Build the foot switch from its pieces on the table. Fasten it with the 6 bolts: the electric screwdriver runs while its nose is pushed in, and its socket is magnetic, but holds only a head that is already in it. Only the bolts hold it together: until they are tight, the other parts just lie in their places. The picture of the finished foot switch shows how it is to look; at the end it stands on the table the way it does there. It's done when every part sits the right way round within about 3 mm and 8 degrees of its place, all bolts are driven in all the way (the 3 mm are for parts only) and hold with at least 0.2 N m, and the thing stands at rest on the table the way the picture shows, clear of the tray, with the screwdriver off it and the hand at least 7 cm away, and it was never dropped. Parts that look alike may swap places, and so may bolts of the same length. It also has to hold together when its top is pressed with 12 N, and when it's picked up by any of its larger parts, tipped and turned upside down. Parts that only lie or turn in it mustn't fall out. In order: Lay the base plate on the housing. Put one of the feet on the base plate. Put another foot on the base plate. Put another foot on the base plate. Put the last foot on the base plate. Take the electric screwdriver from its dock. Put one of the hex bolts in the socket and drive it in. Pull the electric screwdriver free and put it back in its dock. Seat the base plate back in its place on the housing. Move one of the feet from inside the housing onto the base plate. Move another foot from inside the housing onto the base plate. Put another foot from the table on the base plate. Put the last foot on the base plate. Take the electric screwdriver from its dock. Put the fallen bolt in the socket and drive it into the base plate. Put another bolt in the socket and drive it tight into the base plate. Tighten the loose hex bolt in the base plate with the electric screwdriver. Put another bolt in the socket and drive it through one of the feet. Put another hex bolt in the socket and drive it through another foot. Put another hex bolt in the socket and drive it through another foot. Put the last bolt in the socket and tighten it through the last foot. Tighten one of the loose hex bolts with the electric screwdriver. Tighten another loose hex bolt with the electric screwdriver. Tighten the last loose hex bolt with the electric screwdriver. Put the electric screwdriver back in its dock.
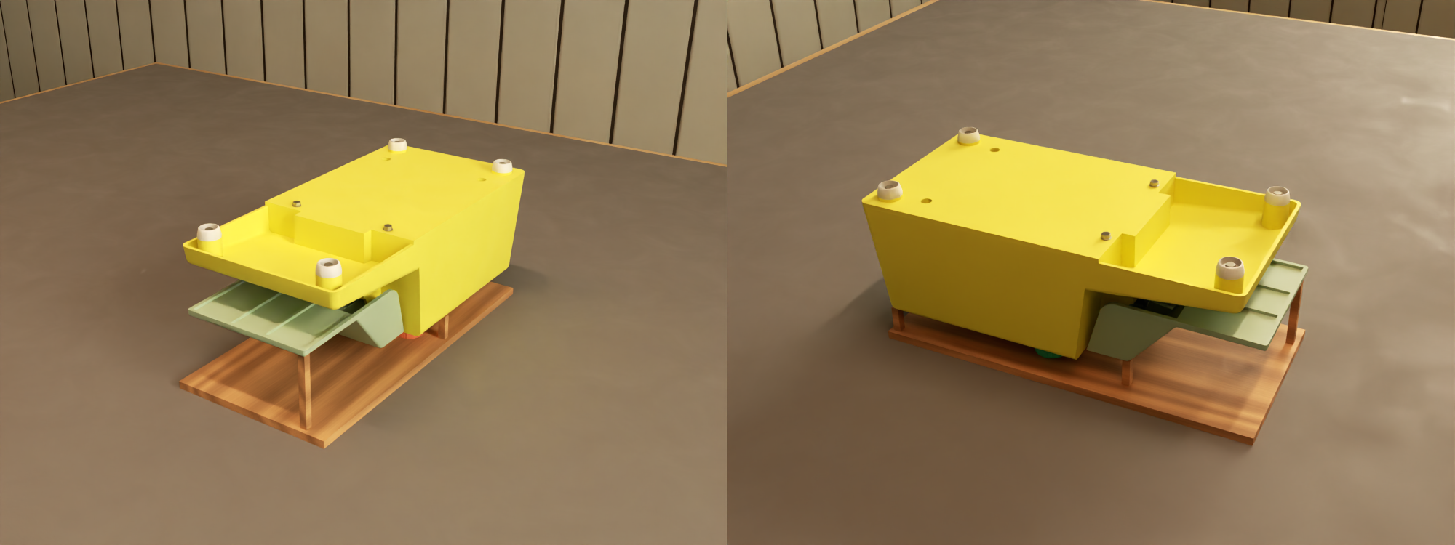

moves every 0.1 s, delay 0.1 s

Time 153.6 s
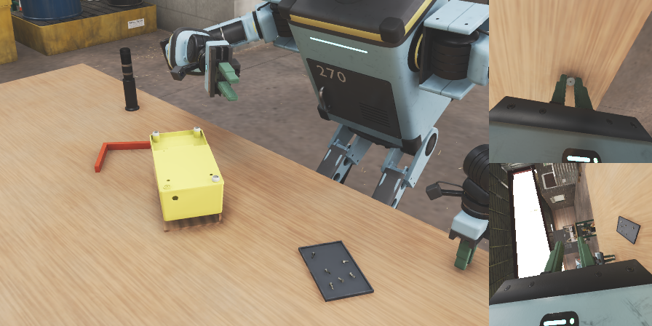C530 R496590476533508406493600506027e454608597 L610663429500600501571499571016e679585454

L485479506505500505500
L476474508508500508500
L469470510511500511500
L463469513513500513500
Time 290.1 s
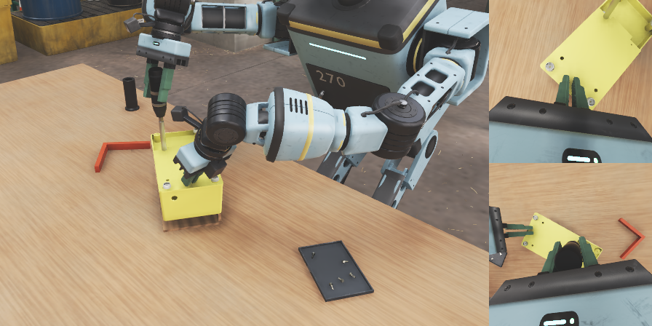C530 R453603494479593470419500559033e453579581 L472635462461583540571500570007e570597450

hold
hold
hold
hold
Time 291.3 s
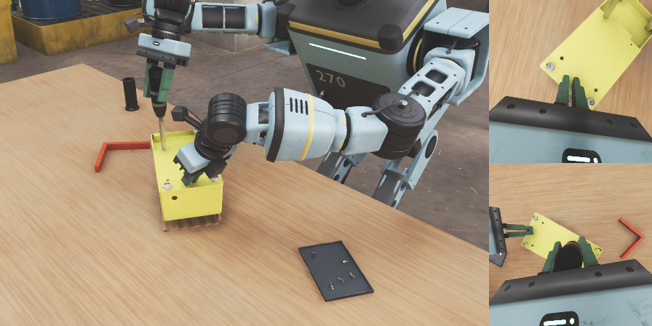C530 R453603494479593470419500559033e453579581 L472635462461583540571500570007e570597450

hold
hold
hold
hold
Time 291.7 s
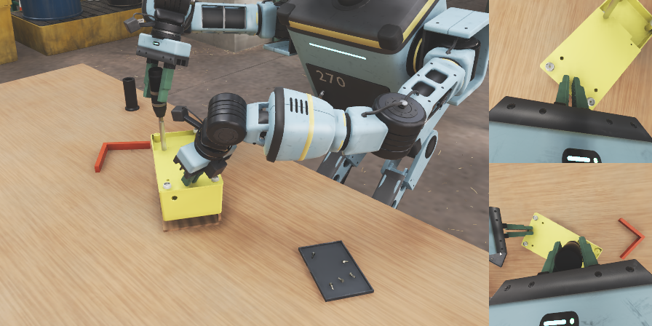C530 R453603494479593470419500559033e453579581 L472635462461583540571500570007e570597450

R500500500
hold
R500501500
hold
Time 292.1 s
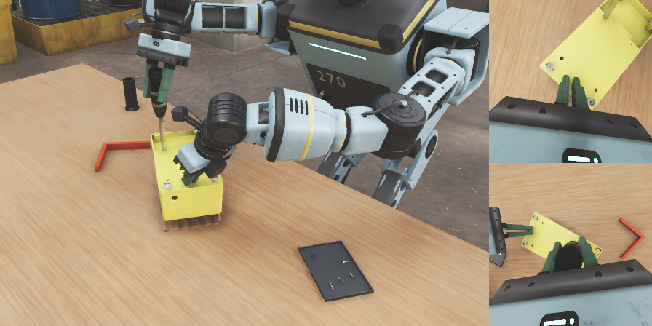C530 R453603494479593470419500559033e453579581 L472635462461583540571500570007e570597450

hold
hold
hold
hold
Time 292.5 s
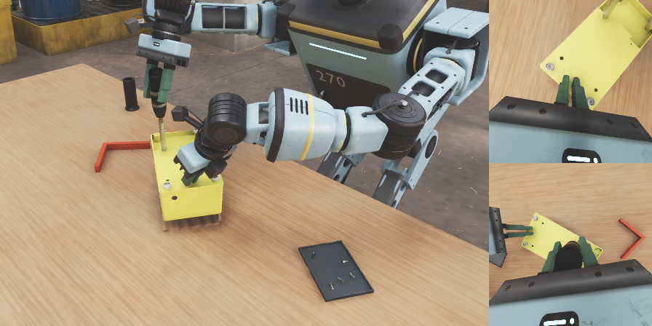C530 R453603494478593470419500559033e453579581 L473635462461583540571500570007e570597450

hold
R501501500
R501503500
R500506500
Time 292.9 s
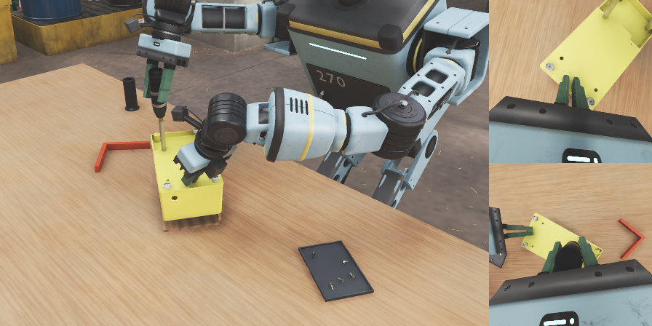C530 R453603494478593470419500559032e453579581 L473635462461583540571500570007e570597450

R500506500
R500505501
hold
R501505500
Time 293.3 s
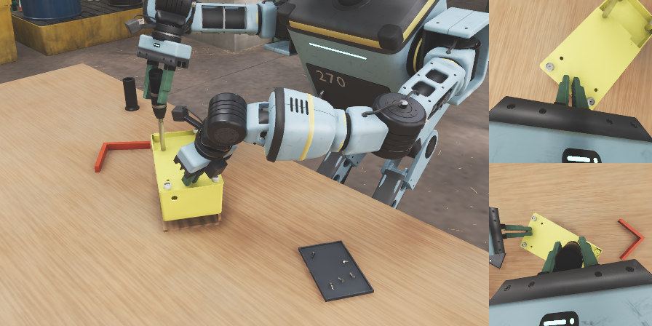C530 R452603494477593470419499559033e453580581 L473635462461583540571500570007e570597450

hold
R499503499
R501501500501501500500
R501501498
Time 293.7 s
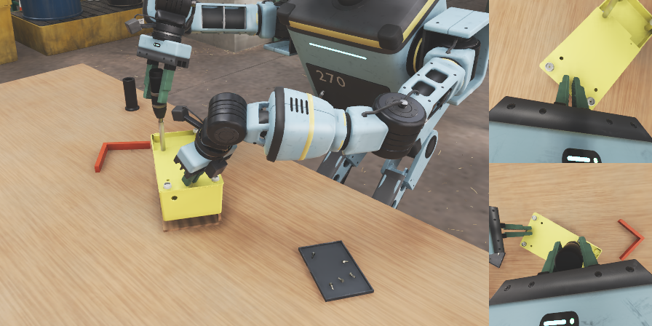C530 R453603494477593470419499558032e453580582 L473635462461583540571500570007e570597450

R499500499
hold
hold
hold
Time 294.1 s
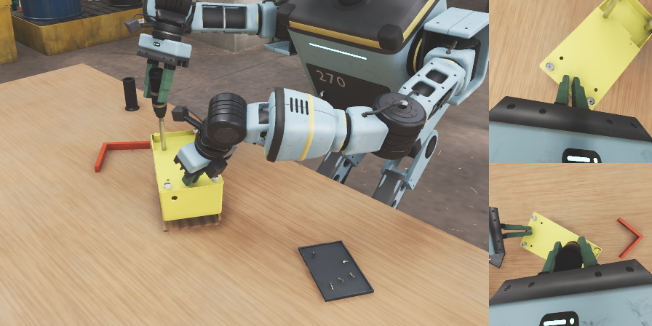C530 R453603494478593471419499559032e453579581 L473635462461583540571499570007e570597450

hold
hold
hold
R500501499
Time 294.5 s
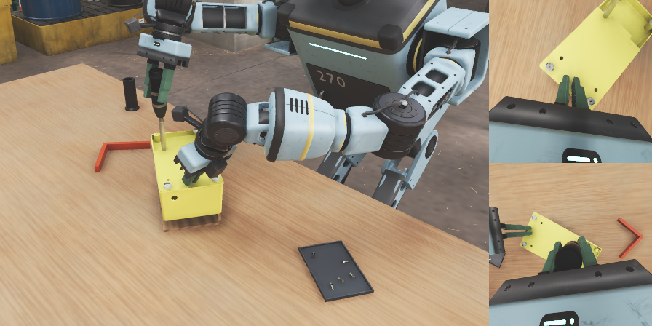C530 R453603494478593471419499559032e453579581 L473635462461583540571499570007e570597450

hold
hold
hold
hold
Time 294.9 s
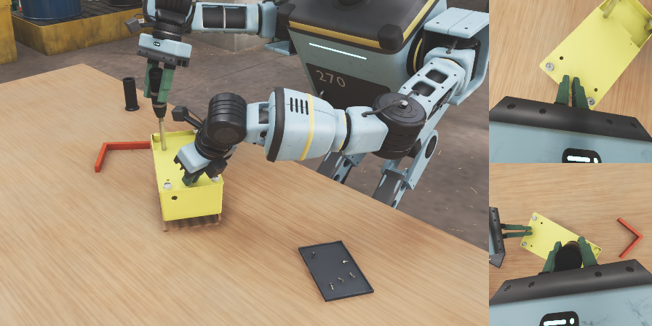C530 R453603494478593471419499559032e453579581 L473635462461583540571499570007e570597450

hold
hold
hold
hold
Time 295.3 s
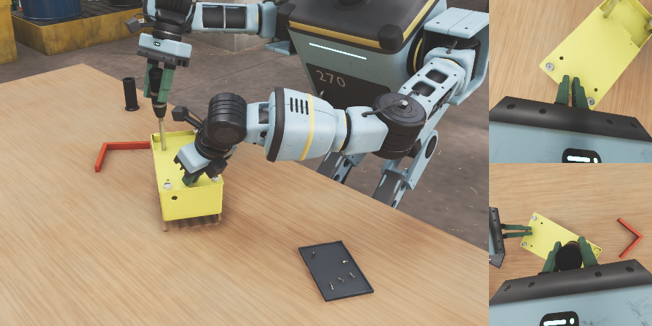C530 R453603494478593471419499559032e453579581 L473635462461583540571499570007e570597450

hold
hold
hold
hold
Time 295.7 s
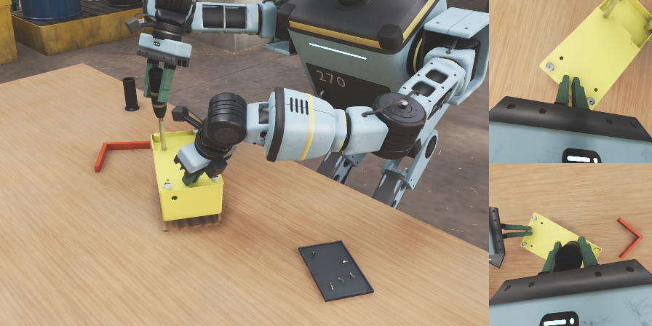C530 R453603494478593471419499559032e453579581 L473635462461583540571500570007e570597450

hold
hold
hold
hold
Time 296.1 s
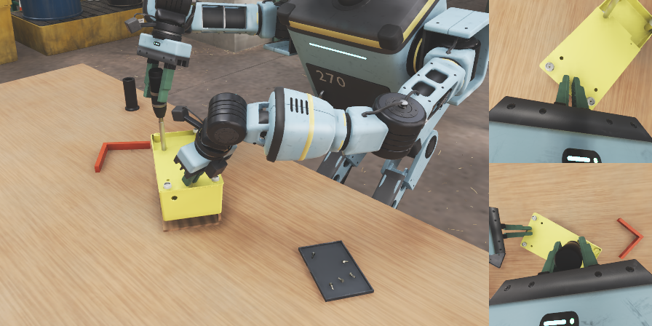C530 R453603494478593471419499559032e453579581 L473635462461583540571500570007e570597450

hold
hold
hold
hold
hold
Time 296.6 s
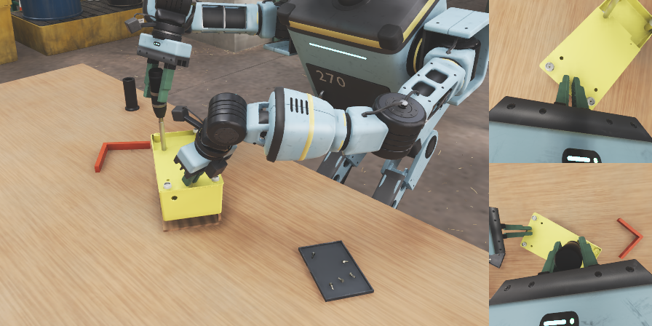C530 R453603494478593471419499559032e453579581 L473635462461583540571500570007e570597450

hold
hold
hold
hold
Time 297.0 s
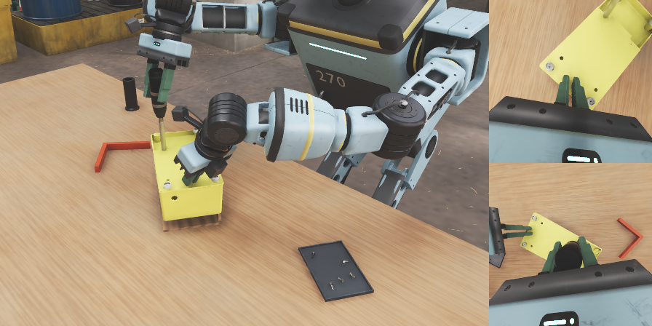C530 R453603494477593471419499559032e453579581 L473635462461583540571500570007e570597450

hold
hold
hold
hold
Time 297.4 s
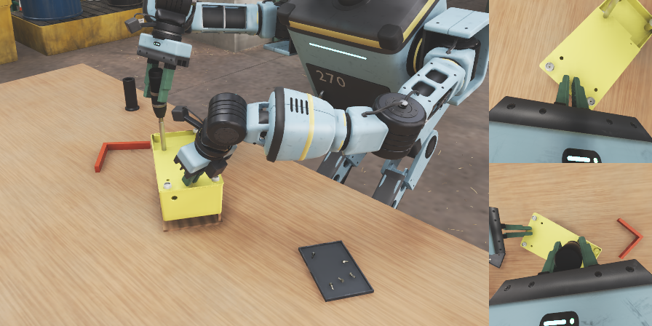C530 R453603494477593471419499559032e453579581 L473635462461583540571500570007e570597450

hold
hold
L499502499
L498502499
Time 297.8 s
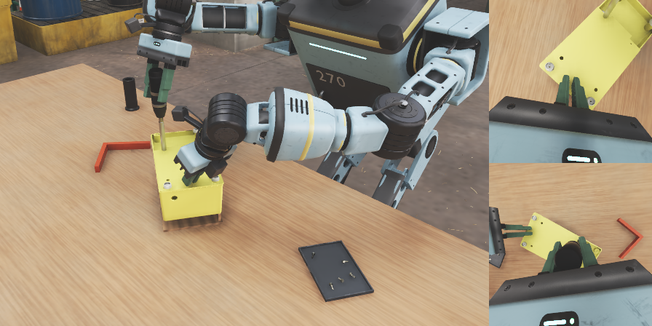C530 R453603494477593471419499559032e453579581 L473635462461583540571499570007e570597450

hold
hold
hold
hold
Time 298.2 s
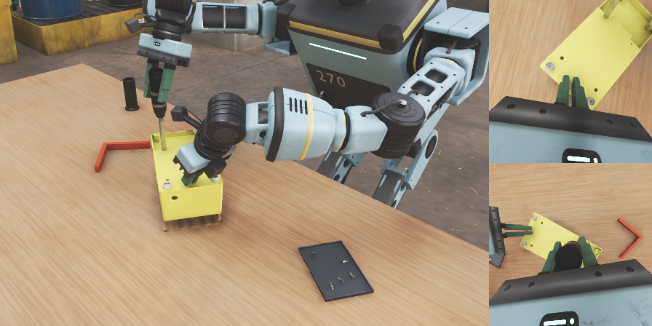C530 R453603494478593471419499559032e453579581 L472635462461583540571499570007e570597450

R500502499
R500501499
L499504500
L499506500
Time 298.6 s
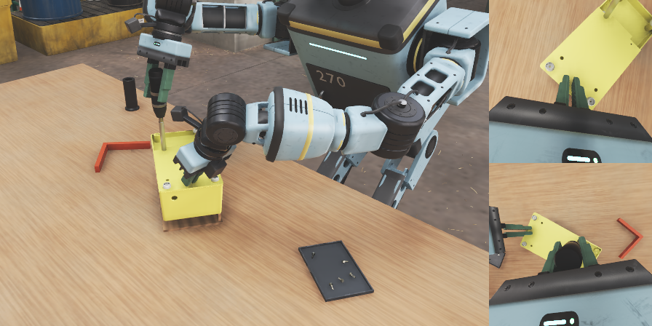C530 R453603494477593471419499559032e453579581 L472635462461583540571499570007e570597450

L499508500
hold
L499509500
hold
L499510500
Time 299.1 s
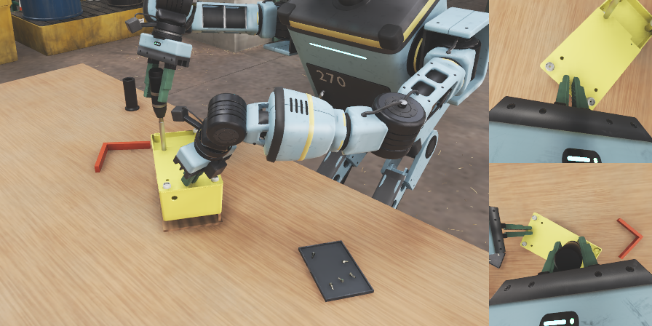C530 R453603494477593471419498559032e453579581 L472635462461583540571500570007e570598450

hold
hold
hold
hold
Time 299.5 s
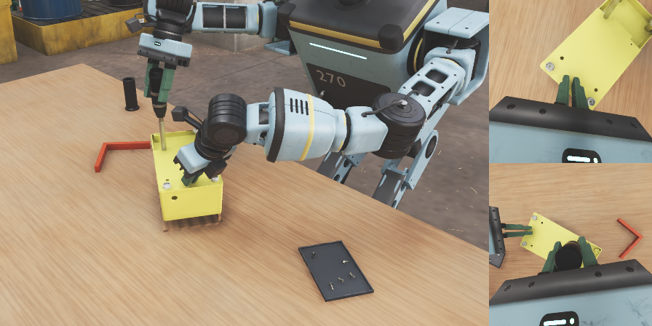C530 R453603494477593471419498559032e453579581 L472635462460583540571500570007e570598450

hold
hold
hold
hold
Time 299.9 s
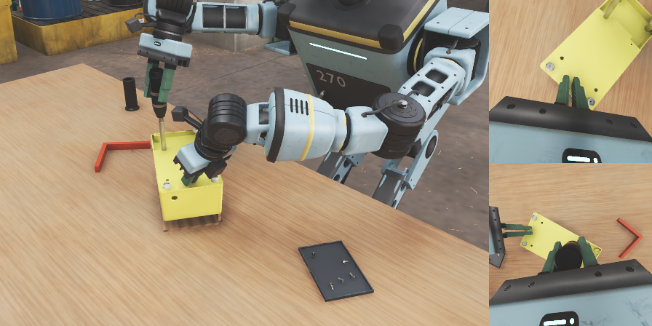C530 R453603494477593471419498559032e453579581 L472635462460583540571500570007e570598450

hold
hold
hold
hold
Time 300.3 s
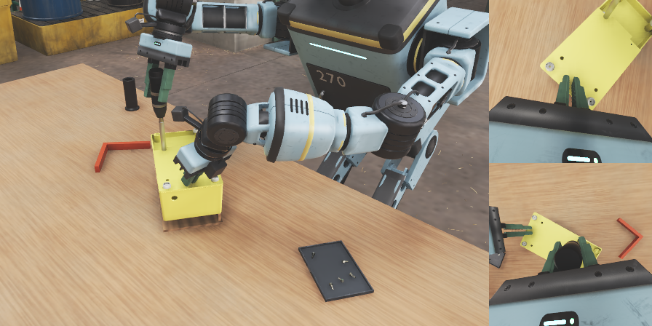C530 R453603494477593471419498559032e453579581 L472635462460583540571500570007e570598450

hold
hold
hold
hold
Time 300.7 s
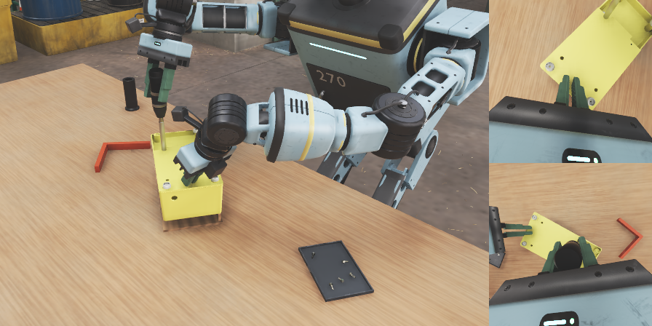C530 R453603494477593471419498559032e453579581 L472635462460583540571500570007e570598450

hold
hold
hold
hold
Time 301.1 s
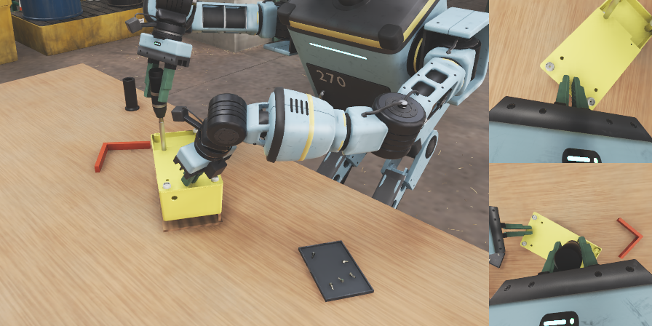C530 R453603494477593472419498559032e453579580 L472635462460583540571500570007e570598450

hold
hold
hold
hold
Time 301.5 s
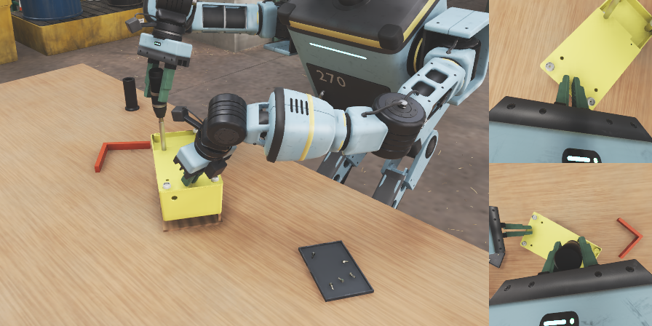C530 R453603494477593472419498559032e453579580 L472635462460583540571500570007e570598450

hold
hold
hold
hold
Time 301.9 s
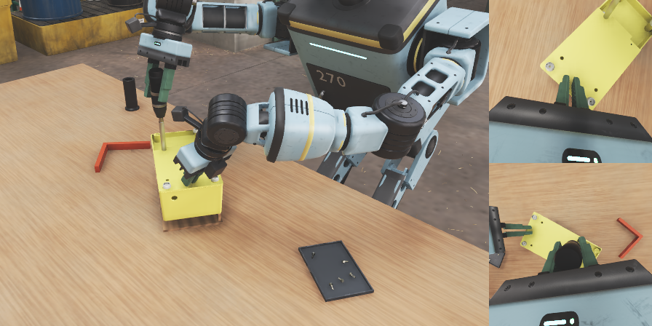C530 R453603494477593472419498559032e453579580 L472635462460583540571500570007e570598450

hold
hold
hold
hold
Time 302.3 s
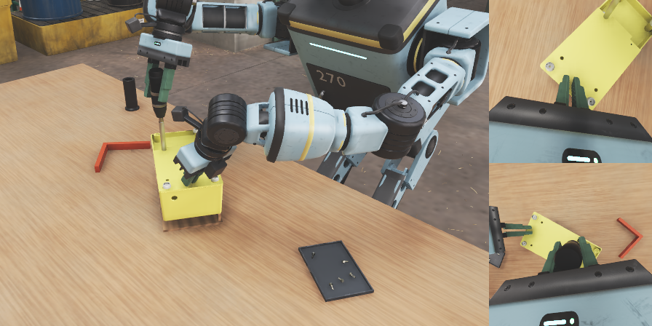C530 R453603494477593472419498559032e453579580 L472635462460583540571500570007e570598450

hold
hold
hold
hold
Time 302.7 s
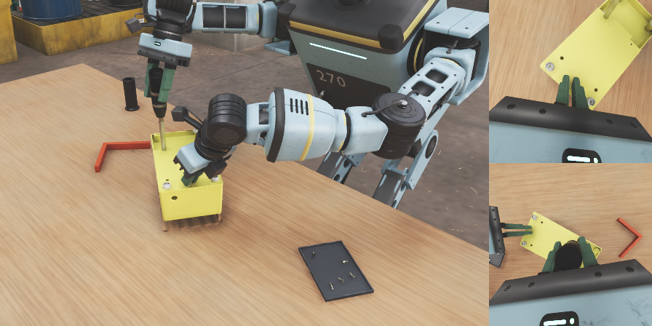C530 R453603494477593472419498559032e453579580 L472635462460583540571500570007e570598450

hold
hold
R499502498
R499504499
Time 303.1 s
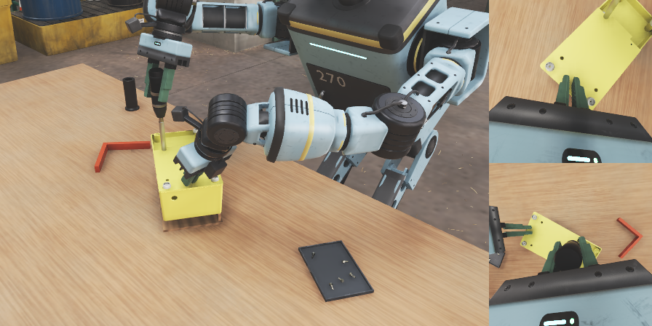C530 R453603494477593472419498559032e454579580 L472635462460583540571500570007e570598450

R499506499
R499506498
R499506498
hold
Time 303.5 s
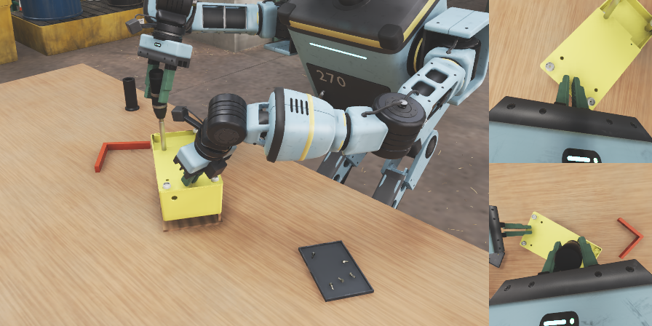C530 R453603494478593471419499559032e453579581 L472635462460583540571500570007e570598450

hold
R499505499
hold
hold
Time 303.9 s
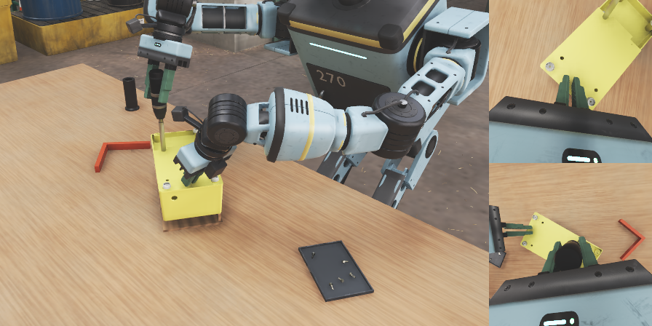C530 R453603494477592469419499558032e453580582 L472635462460583540571500571007e570598450

L500510500
hold
hold
R499503497
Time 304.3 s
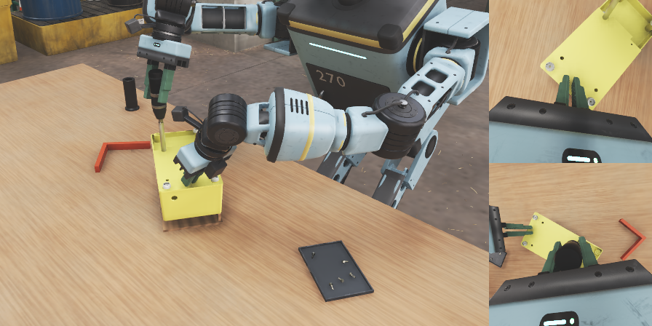C530 R453603494477592469419500558032e453580582 L472635462460583540571500571007e570598450

R498502498
R499501500
R500500499
hold
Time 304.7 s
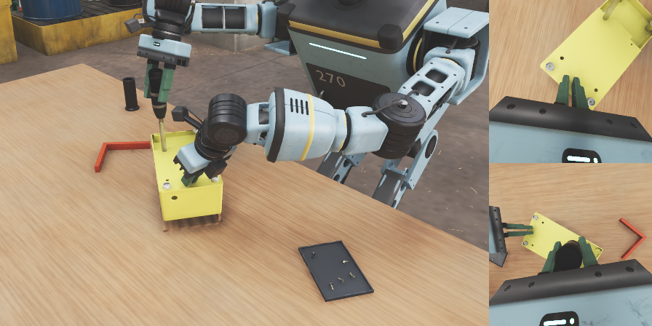C530 R453603494479592469419501559032e453580582 L472635462460583540571500571007e570598450

hold
hold
hold
hold
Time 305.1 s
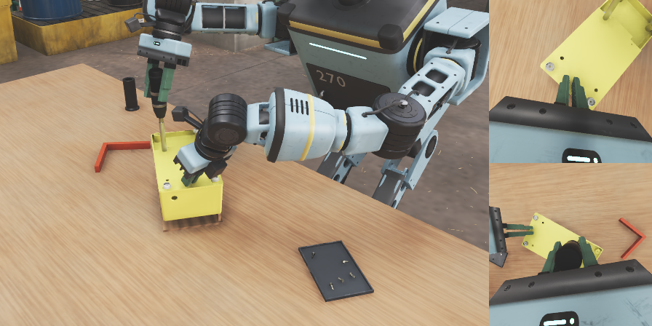C530 R453603494479593469419501559032e453580582 L472635462460583540571500571007e570598450

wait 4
R500501498
hold
hold
hold
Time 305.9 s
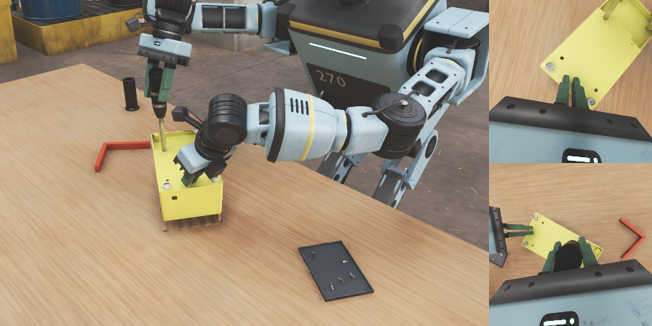C530 R453603494478593469419501559032e453580582 L472635462460583540571500571007e570598450

hold
hold
hold
hold
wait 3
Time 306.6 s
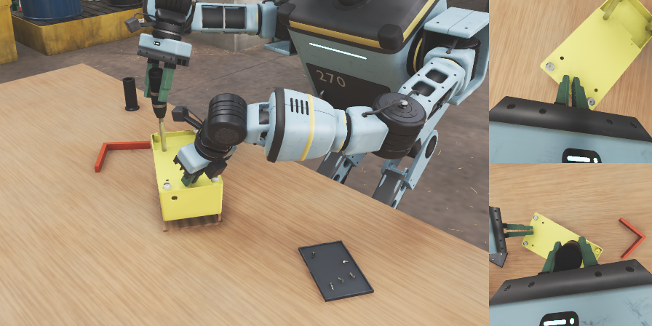C530 R453603494478593469419501559032e453580582 L472635462460583540571500571007e570598450

hold
hold
hold
hold
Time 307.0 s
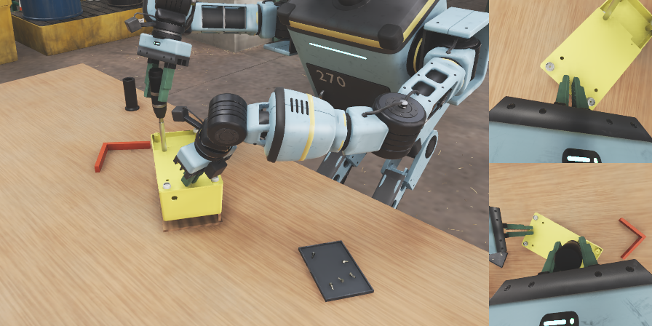C530 R453603494478593469419501559032e453580582 L472635462460583540571500571007e570598450

hold
hold
hold
hold
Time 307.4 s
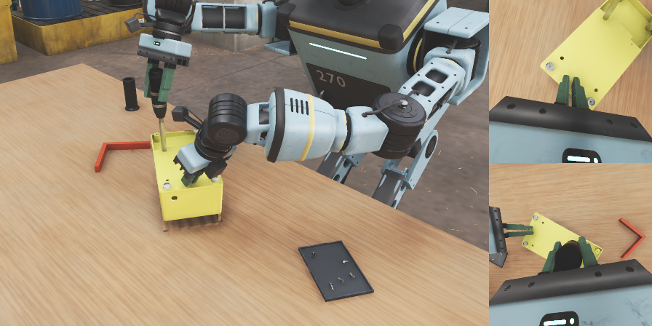C530 R453603494478593469419501559032e453580582 L472635462460583540571500571007e570598450

hold
hold
hold
hold
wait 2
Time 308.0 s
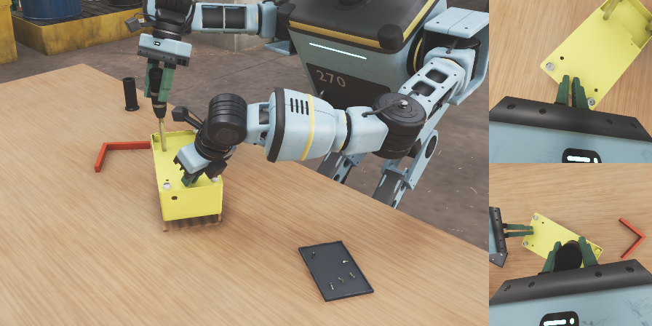C530 R453603494478593469419501559032e453580582 L472635462460583540571500571007e570598450

hold
hold
hold
hold
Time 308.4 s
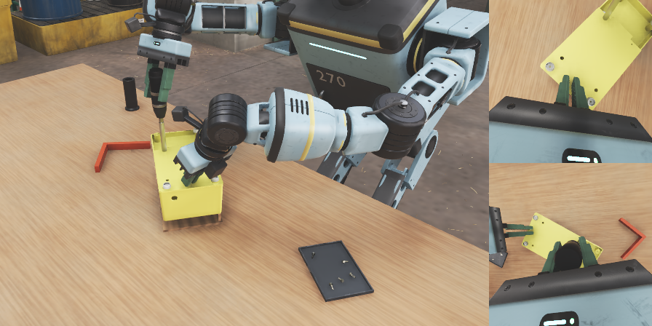C530 R453603494478593469419501559032e453580582 L472635462460583540571500571007e570598450

R499502498
R499504499
R499506499
R499506499
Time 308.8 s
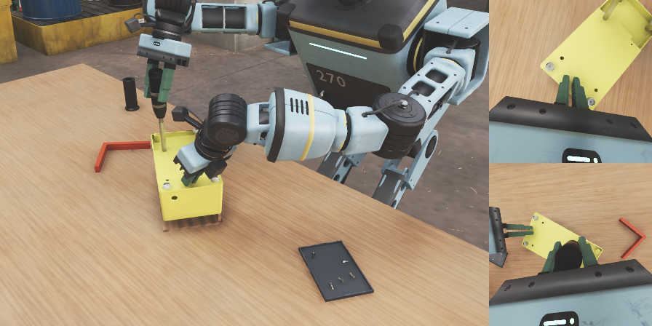C530 R453603494479593469419501559032e453580582 L472635462460583540571500571007e570598450

R499506498
hold
hold
hold
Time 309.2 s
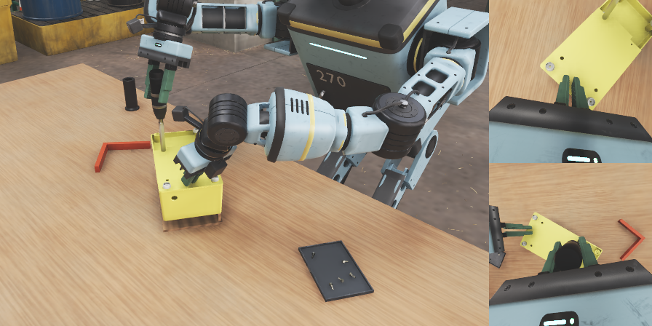C530 R453603494477592469419499558032e453580582 L472635462460583540571500571007e570598450

hold
hold
hold
hold
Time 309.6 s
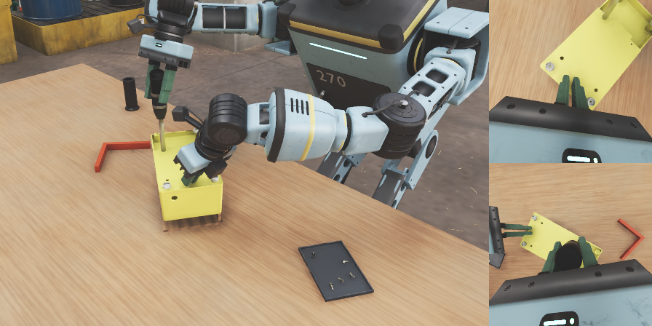C530 R453603494477592469419499559032e453580582 L472635462460583540571500571007e570598450

hold
R498503499
R498501499
R498501499
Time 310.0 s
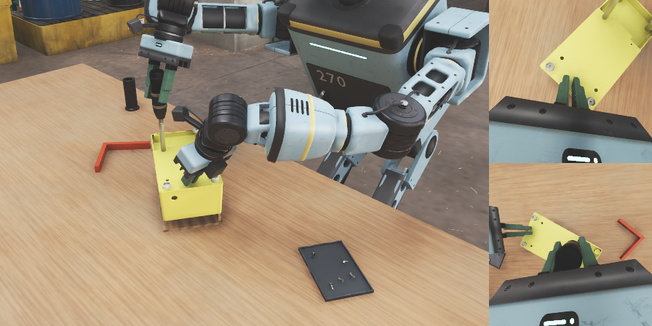C530 R453603494477592469419499559032e453580582 L472635462460583540571500571007e570598450

R498501499
hold
hold
hold
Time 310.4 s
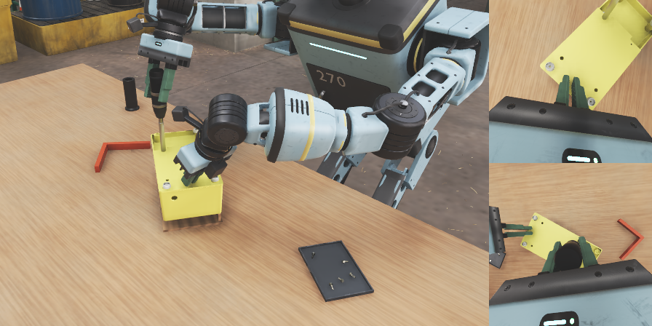C530 R453603494477592469419499559032e453580582 L472635462460583540571500571007e570598450

hold
hold
hold
hold
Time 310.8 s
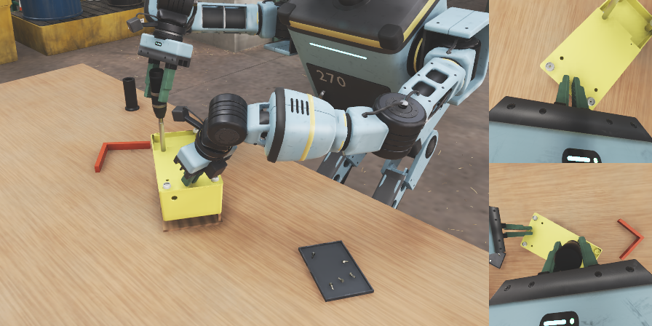C530 R453603494477592469419499559032e453580582 L472635462460583540571500571007e570598450

hold
hold
hold
hold
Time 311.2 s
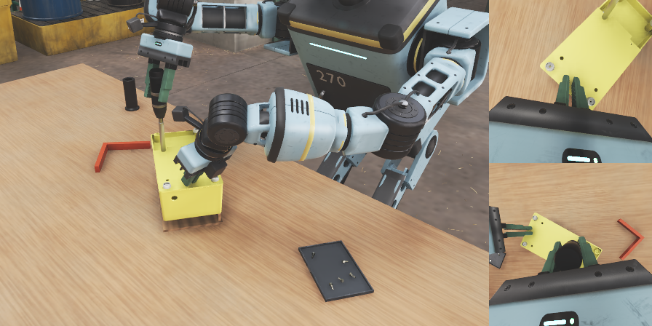C530 R453603494477592469419499559032e453580582 L472635462460583540571500571007e570598450

hold
hold
hold
hold
